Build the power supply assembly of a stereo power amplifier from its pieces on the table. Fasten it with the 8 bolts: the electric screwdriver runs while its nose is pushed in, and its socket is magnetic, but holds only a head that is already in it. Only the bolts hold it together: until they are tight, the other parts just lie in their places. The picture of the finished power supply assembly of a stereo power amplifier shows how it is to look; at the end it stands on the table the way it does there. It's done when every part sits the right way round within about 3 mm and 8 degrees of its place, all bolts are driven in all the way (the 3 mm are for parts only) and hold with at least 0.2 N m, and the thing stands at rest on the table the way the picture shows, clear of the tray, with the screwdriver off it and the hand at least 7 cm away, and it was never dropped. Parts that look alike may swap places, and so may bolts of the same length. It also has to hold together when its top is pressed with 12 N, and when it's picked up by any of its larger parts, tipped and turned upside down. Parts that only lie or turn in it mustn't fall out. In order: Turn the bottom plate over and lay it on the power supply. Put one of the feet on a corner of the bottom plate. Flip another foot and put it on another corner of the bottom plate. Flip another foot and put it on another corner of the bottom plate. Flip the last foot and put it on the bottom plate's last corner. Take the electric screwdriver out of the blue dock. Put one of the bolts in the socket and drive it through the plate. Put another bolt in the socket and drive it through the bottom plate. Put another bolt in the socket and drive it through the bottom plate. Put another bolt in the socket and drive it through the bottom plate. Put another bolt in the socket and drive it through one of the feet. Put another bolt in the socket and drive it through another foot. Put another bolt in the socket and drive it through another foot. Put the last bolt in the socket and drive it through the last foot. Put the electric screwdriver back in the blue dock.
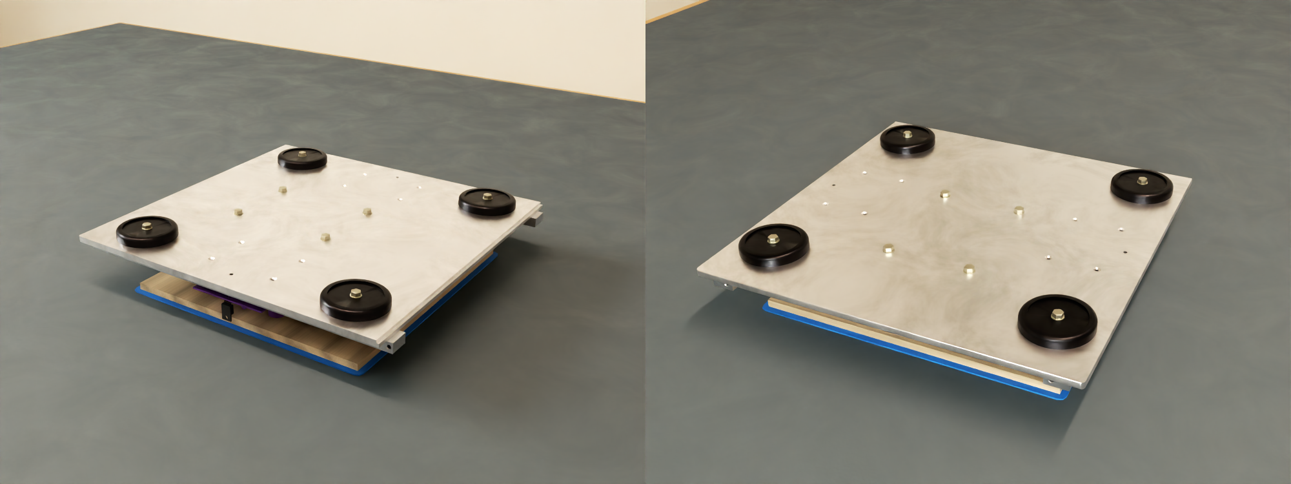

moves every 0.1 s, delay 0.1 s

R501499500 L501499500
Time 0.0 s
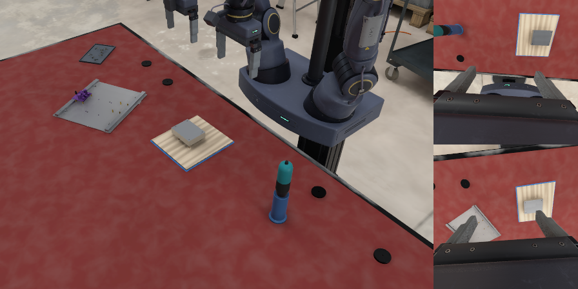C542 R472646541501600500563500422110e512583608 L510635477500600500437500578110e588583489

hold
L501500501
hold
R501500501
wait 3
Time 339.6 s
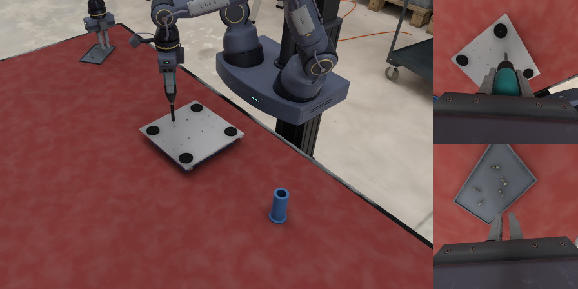C542 R384708632505600492581501559012e451611639 L464671506500600500496500600035e540593514

R497505507505486503500 L501501499
R497506505504489502500 L501501500
R498509504502494501500
R499508503501498501500 L502499501
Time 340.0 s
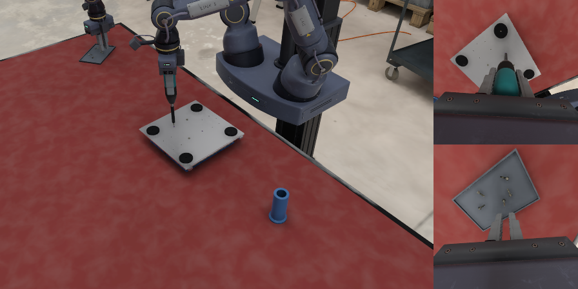C542 R382711635501600500566500575012e450612638 L464672506500600500496500600035e540593514

R500504502
hold
hold
hold
hold
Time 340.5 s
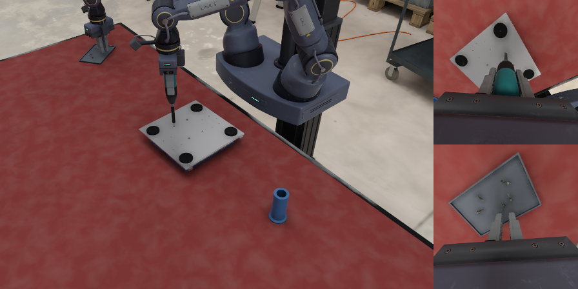C542 R381713636500600500565499576012e449614639 L465672506500600500496500600035e540593514

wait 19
L501499499
L501501498
L501502498
L502501499
L502500501
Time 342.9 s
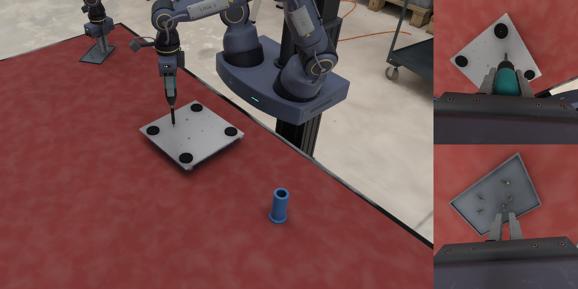C542 R381713636500600500565499576012e449614639 L464673505500600500496500600035e540593514

hold
hold
L500498499
L501498498
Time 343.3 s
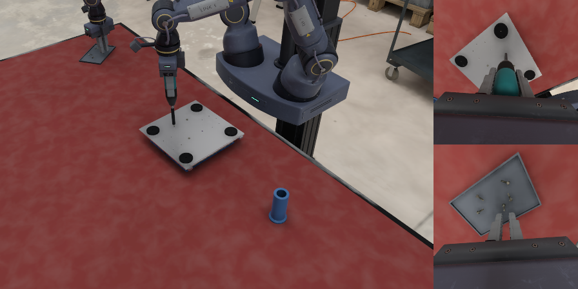C542 R381713636500600500565499576012e449614639 L464674506500600500496500600035e540593514

L502498498
hold
hold
L501499500
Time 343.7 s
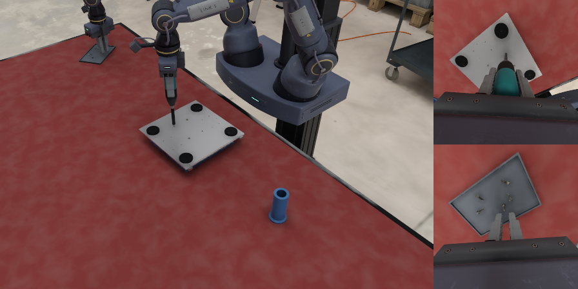C542 R381713636500600500565499576012e449614639 L465673505500600501496499600035e540593514

L501500500
hold
hold
hold
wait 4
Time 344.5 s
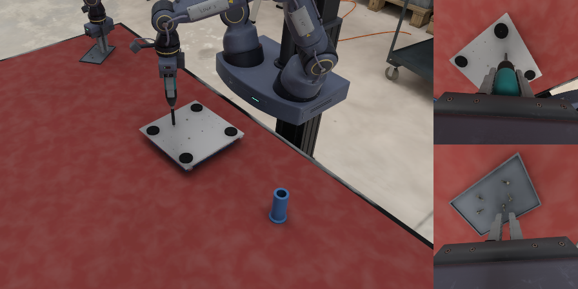C542 R381713636500600500565499576012e449614639 L464674505500600500496500600035e540593514

hold
hold
hold
hold
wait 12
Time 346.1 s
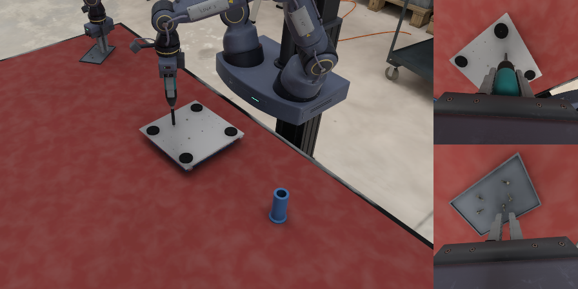C542 R381713636500600500565499576012e449614639 L464674505500600500496500600035e540593514

hold
hold
hold
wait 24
R499502501 L501500500
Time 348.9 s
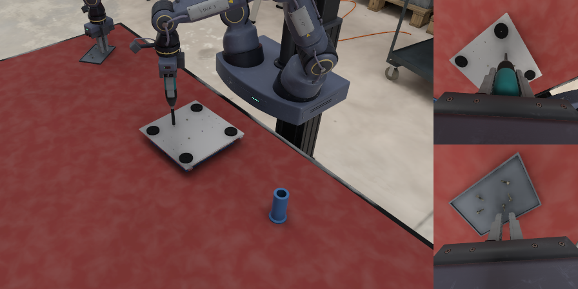C542 R381713636500600500565499576012e449614639 L464674505500600500496500600035e540593514

R496505502500501500500 L501501500
R496507502 L501501500
R499506502 L502500500
R501504501 L502500501
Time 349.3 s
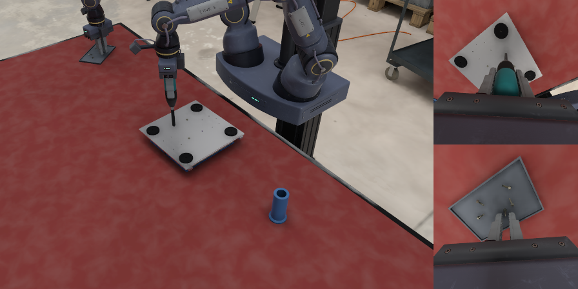C542 R380716637501600500566499575012e447616639 L464675505500600500496500600035e539593514

R501502500500500501488 L501500501
R501501500 L501501501
R501501500 L501503500
L501505500
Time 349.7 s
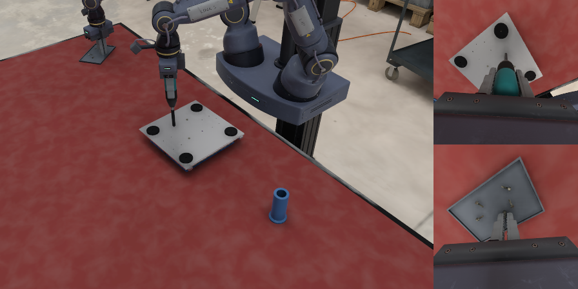C542 R380717637500600500566500575002e447617639 L465675505500600500496500600035e539593514

L501505500
hold
hold
hold
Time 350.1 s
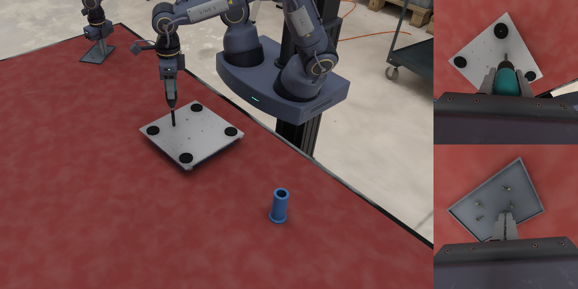C542 R380717637500600500566500575002e447617639 L465676505500600500496500600035e539593514

hold
hold
hold
hold
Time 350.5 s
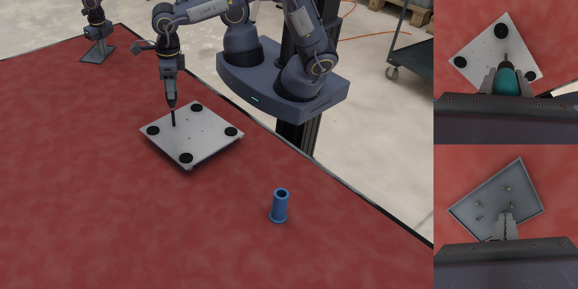C542 R380717637500600500566500575002e447617639 L464676505500600500496500600035e539594514

L501503500
hold
hold
hold
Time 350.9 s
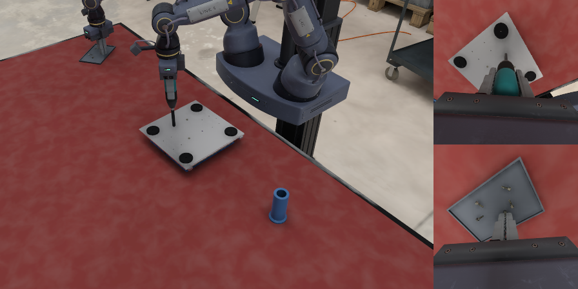C542 R380717637500600500566500575002e447617639 L464676505500600500496500600035e539594514

hold
hold
hold
hold
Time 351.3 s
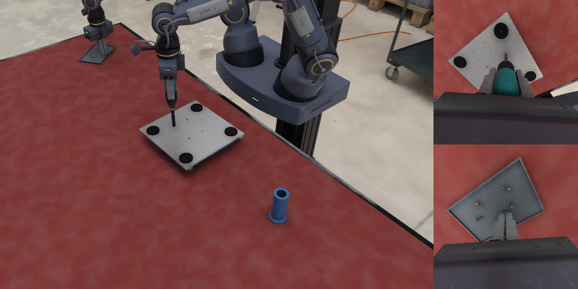C542 R380717637500600500566500575002e447617639 L464676505500600500496500600035e539594514

hold
hold
hold
hold
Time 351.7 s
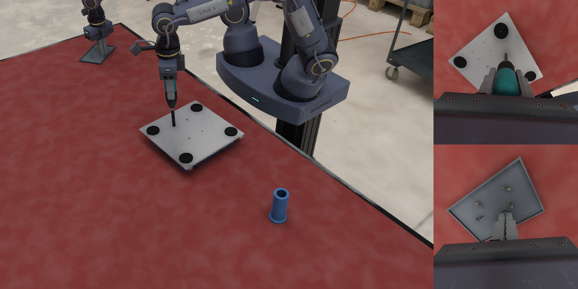C542 R380717637500600500566500575002e447617639 L464676505500600500496500600035e539594514

hold
hold
hold
hold
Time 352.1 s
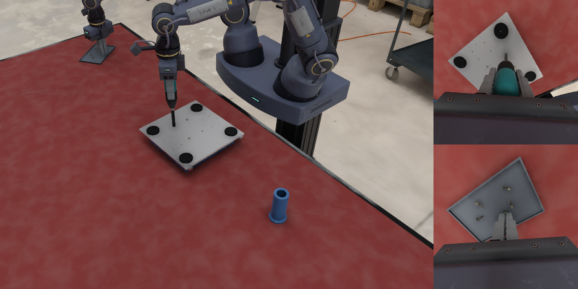C542 R380717637500600500566500575002e447617639 L464676505500600500496500600035e539594514

hold
hold
hold
hold
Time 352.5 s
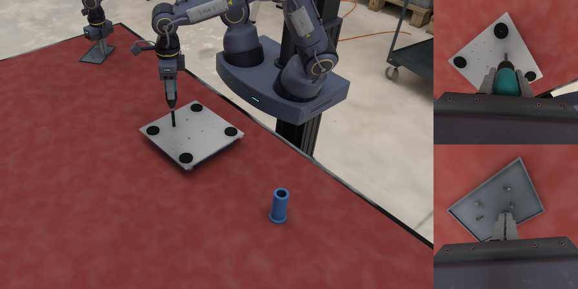C542 R380717637500600500566500575002e447617639 L464676505500600500496500600035e539594514

hold
hold
hold
hold
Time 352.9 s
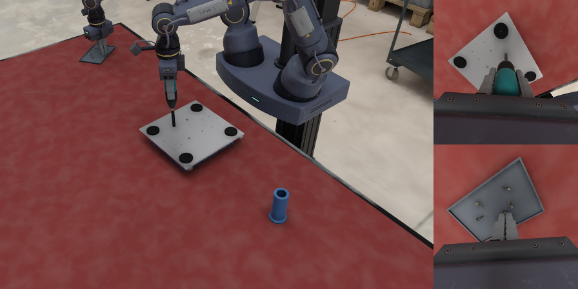C542 R380717637500600500566500575002e447617639 L464676505500600500496500600035e539594514

hold
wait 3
R501497500 L502503500
R501490499 L502505500
R502485498499502499500 L501505500
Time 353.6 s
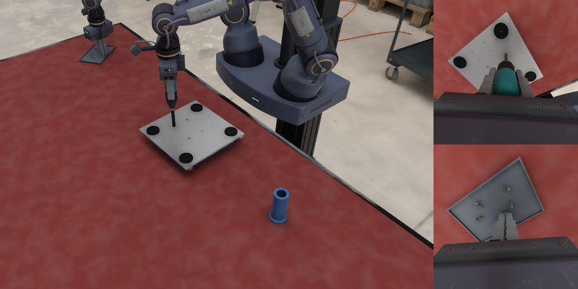C542 R380716637500600500566500575002e447617639 L465676505500600500496500600035e539594514

R503485497498506497500
R504489497498510496500 L501504499
R506492496498513494500
R507492493498515492500
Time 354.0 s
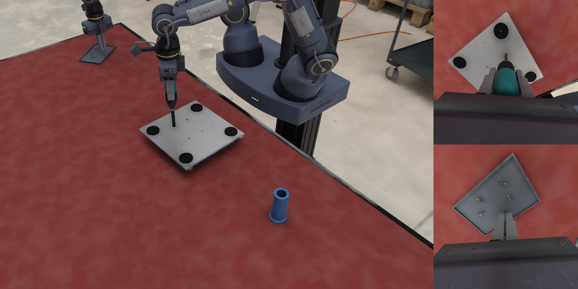C542 R381711636505600498574498568002e448615639 L464677505500600500496500600035e539594513

R508493491498516492500
R510494489498517492500
R511494487499517491500 L502504500
R511493485500516491500
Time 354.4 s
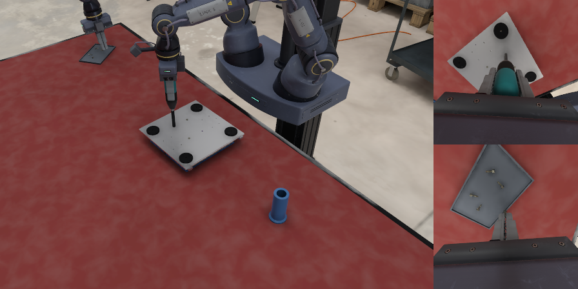C542 R384708632516598492587490548002e446617637 L464677505500600500496500600035e539594513

R512493483500516491500
R514495482500516491500
R513496481500516491500
R514496481501516490500
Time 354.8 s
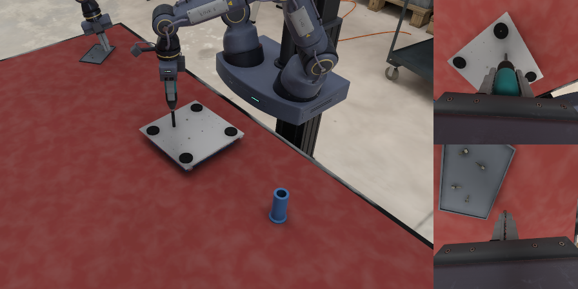C542 R389706624527595487594477525002e445617634 L465677505500600500496500600035e539594513

R516495480502516490500
R516495479502515490500
R516495477502515490500
R516496475503515489500
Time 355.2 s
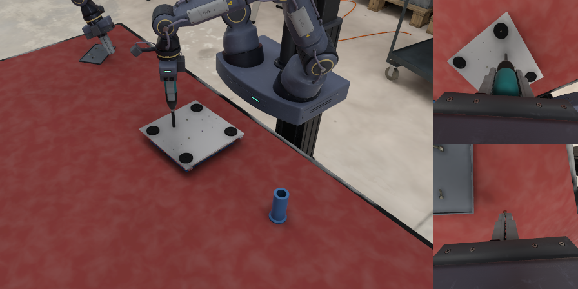C542 R395704615538591482593462501002e445617631 L465677505500600500496500600035e539594513

R518496475503514489500 L502504500500500500500
R519496474504514489500
R519496474504514489500
R519496473504514489500 L501503500
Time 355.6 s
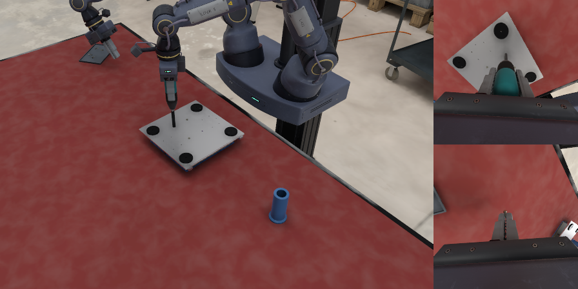C542 R403703604548585478583448479002e445617627 L465677505500600500495500600035e539594513

R518495472505514489500
R518495471505513488500
R519497472505513488500
R520497472506513489500
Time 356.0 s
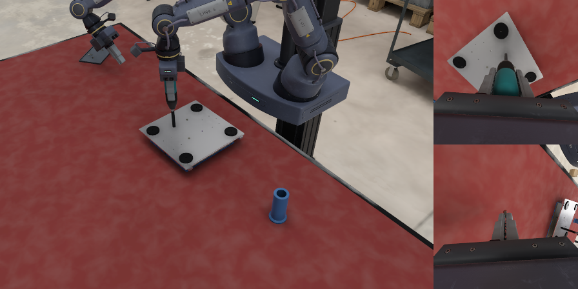C542 R410701592557578473566437459002e444617622 L465677505500600500495500600035e539594513

R521496472506513488500
R520495473506512488500
R518496473507511487500
R517498472507511487500
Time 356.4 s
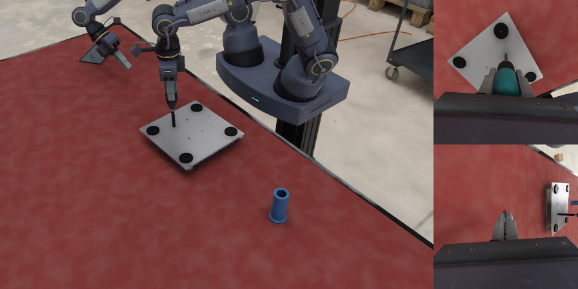C542 R419700580565569469545432442002e445617618 L465677505500600500495500600035e539594514

R517498473507511488500
R519498475508511487500
R519497476509510487500
R517497478508510487500e500504485
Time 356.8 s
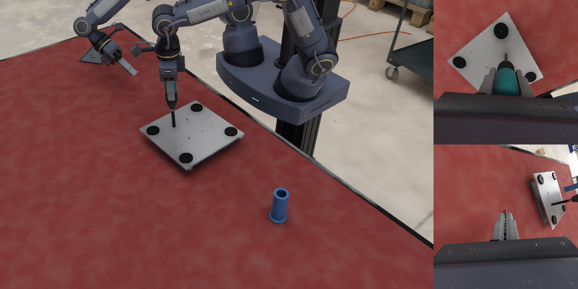C542 R426699568573559466520434428002e444619612 L465677505500600500495500600035e539594514

R516496476509510487500
R516496476509509487500
R515497478509508487500
R516498479509508486500
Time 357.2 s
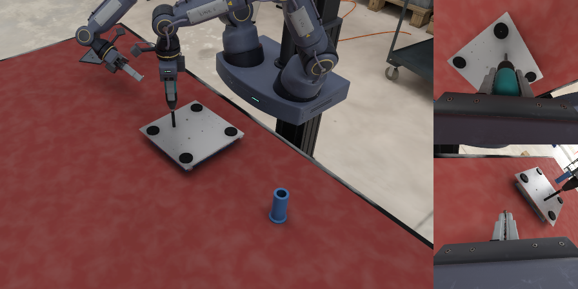C542 R433698558579549463497443418002e444621606 L465677505500600500495500600035e539594513

R515498480509507486500
R515497480510507486500
R513496482510507487500
R513496484510506486500
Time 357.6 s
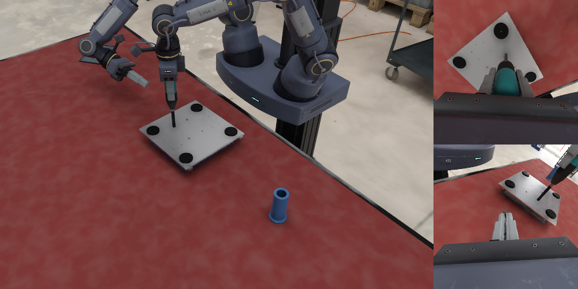C542 R439697549584538461477459412002e443624601 L465677505500600500495500600035e539594513

R513496485511506486500
R512496487511505486500
R511495489511505486500
R509496492510504487500
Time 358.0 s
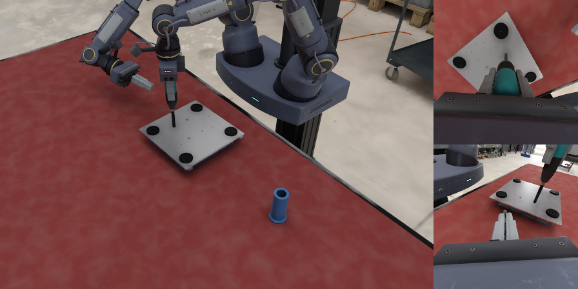C542 R444696543587526459463480409002e443627597 L465677505500600500495500600035e539594513

R508496494509503488500
R506497495506502491500
R506497496504502494500
R505498497502501497500
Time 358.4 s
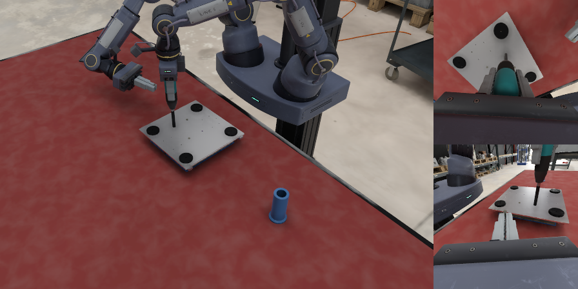C542 R447694540589517458458498409002e443630595 L465677505500600500495500600035e539594513

hold
hold
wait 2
R501499500
hold
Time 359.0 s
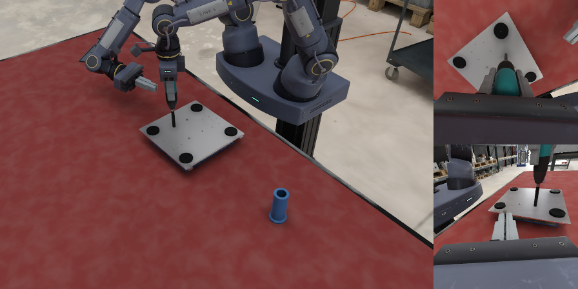C542 R448694539589516457457499410002e443630595 L465677505500600500495500600035e539594513

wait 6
L502501500
L502498500
L502495500
L501491501
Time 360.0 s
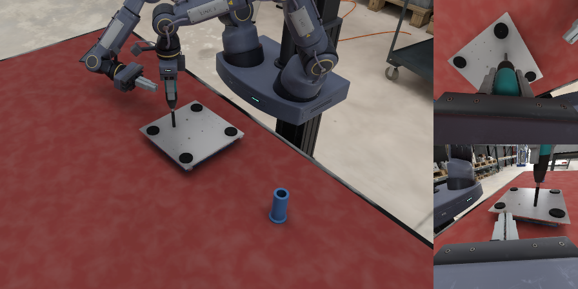C542 R448694539589516458457499410002e443630595 L465676505500600500495500600035e539593514

L498481506
L493472514
L489471523
L485470531
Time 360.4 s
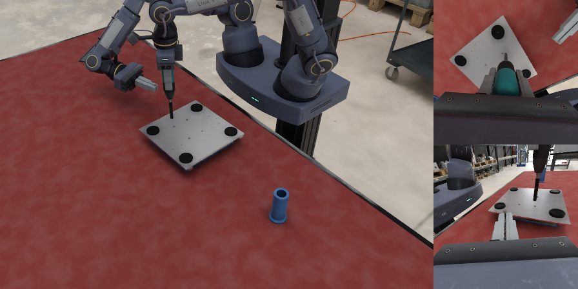C542 R448694539589516458457499410002e443629595 L462668509500600500495500600035e539593515

L484472535
L483475537
L482479538
L482484537
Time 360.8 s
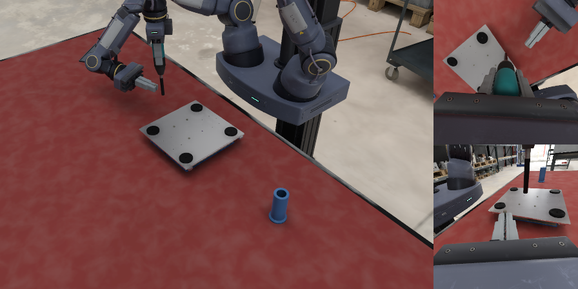C542 R448694539589516458457499410002e443630595 L454656525500600500496500600035e534593522

L483491533
L485496528
L491503518
L496507509
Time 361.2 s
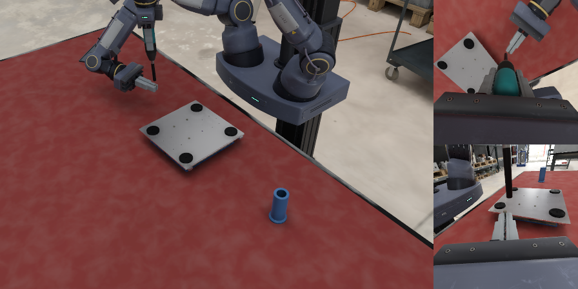C542 R448694539589516458457499410002e443630595 L447654538500600500496500600035e526597530

L500506502
hold
hold
hold
hold
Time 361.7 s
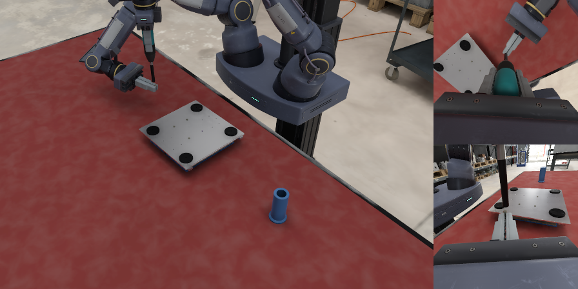C542 R448694539589516457457499410002e443630595 L446656539500600500496500600035e525598531

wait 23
L502499500
L503501500
L504502500
L505503500
L504503501
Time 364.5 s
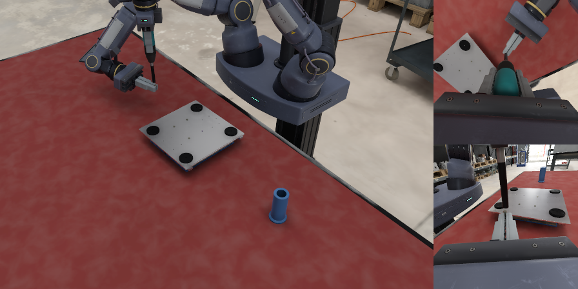C542 R448694539589516458457499410002e443630595 L447657540500600500496500600035e525598531

L503502501
R501499500 L502501500
L502500499
L502500499500498500500
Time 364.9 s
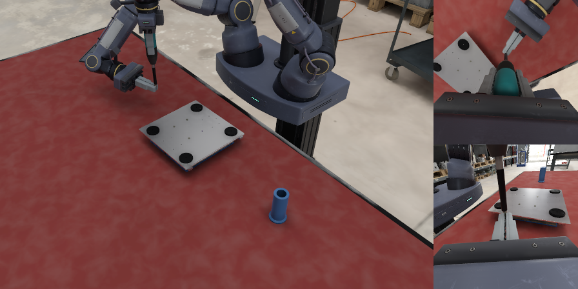C542 R448694539589516458457499410002e443630595 L448659540500600500496500600035e526597531

L501500499500495500500
L501500500500492499500
L502499500500491500500
L502499500500491501500
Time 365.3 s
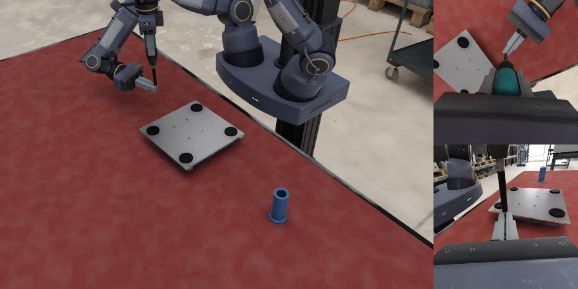C542 R448694539589516457457500410002e443630595 L447659540501600500488500599035e525597531

L502499499499491501500
L501499499499485500500
L501498500500475500500
L501498500500466500500
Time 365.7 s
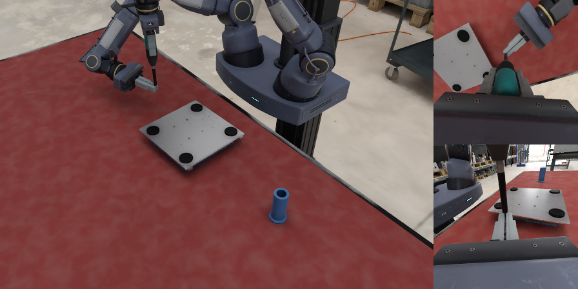C542 R448694539589516457457499410002e443630595 L448660540500600500472500596035e526597532

L502498500499464500500
L502499500499464500500
L502499500499464500500
hold
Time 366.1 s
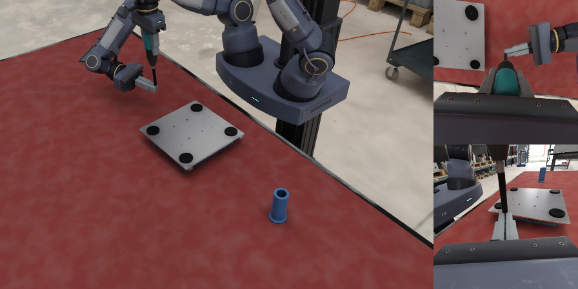C542 R448694539589516458457500410002e443630595 L447660540500600500427500568035e526596535

L502498500500512500500
L502498500500537500500
L502498499500545500500
L502498499500546500500
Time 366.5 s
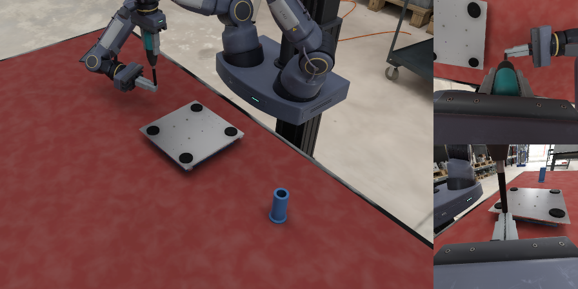C542 R448694539589516458457500410001e443630595 L448660540500600500433500574035e526596535

L501498499500545500500
L501498499500545500500
L501499500500546500500
L501499500500536500500
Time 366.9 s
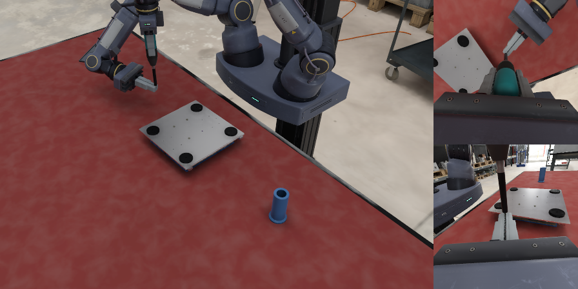C542 R448694539589516457457499410001e443630595 L448660540500600500497500600035e526597530

L501500500500518501500
hold
L502500500
hold
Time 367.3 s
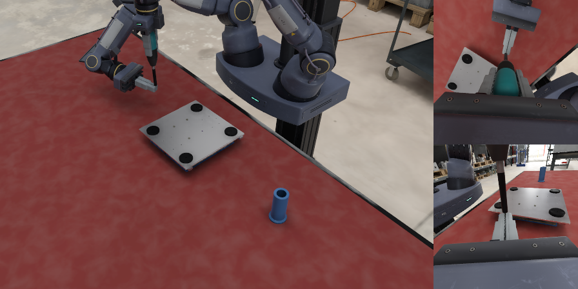C542 R448694539589516457457500410001e443630595 L448660540500600500530500595035e526598529

hold
L501499500500500500500
hold
hold
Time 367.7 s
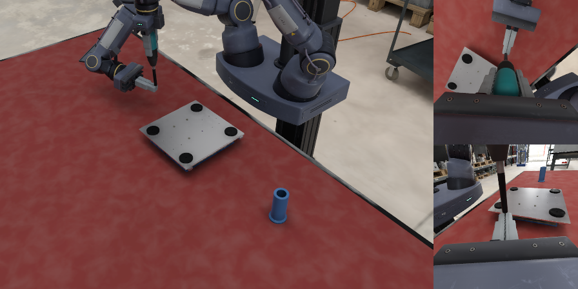C542 R448694539589516458457500410001e443630595 L448660540500600500530500596035e526598529

hold
hold
hold
hold
hold
hold
hold
hold
hold
hold
hold
hold
hold
hold
hold
hold
hold
L501499500
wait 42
R502499500501500500514
R502499500501500500511
